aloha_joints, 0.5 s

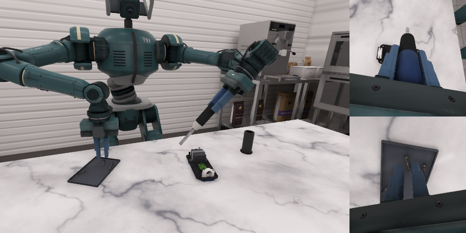R joints 77 46 -97 110 -104 78 -102, 412 -180 40, 0 0 -100, 21 98 0, 14. L joints 83 32 -73 57 -63 93 -79, 558 148 219, -22 -59 -78, -95 31 3, 31. Torso joints 356. Base. Camera 1051 -213 373, -86 40 -31, 41 91 4
[1.454, 0.550, -1.283, 1.002, -1.103, 1.630, -1.380, 0.28, 1.339, 0.806, -1.689, 1.911, -1.822, 1.360, -1.786, 0.13, 0.356, 0.000, 0.000, 0.000]

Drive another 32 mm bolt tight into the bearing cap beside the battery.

[1.454, 0.551, -1.282, 1.002, -1.101, 1.631, -1.380, 0.01, 1.333, 0.799, -1.692, 1.901, -1.826, 1.355, -1.788, 0.13, 0.356, 0.000, 0.000, 0.000]
